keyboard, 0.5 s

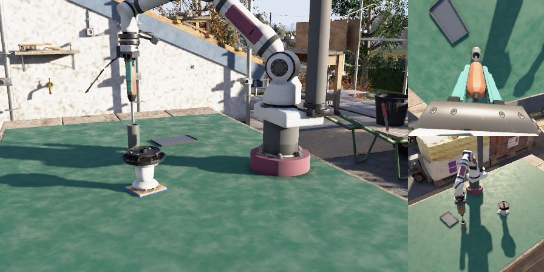R -236 184 1390, -1 100 0, -13 0 -99, 29. Camera 391, 0 24 97, 100 1 0

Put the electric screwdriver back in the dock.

> f63 x29
